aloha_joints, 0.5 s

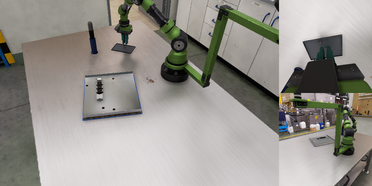R joints 37 43 -45 100 -126 -63 -126, 144 -415 47, 0 0 -100, -71 70 0, 11. Camera 634 802 752, -33 -66 -67, -90 44 0
[0.653, 0.744, -0.793, 1.742, -2.204, -1.092, -2.207, 0.12]

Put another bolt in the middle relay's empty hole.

[0.618, 0.767, -0.773, 1.782, -2.188, -1.027, -2.210, 0.12]
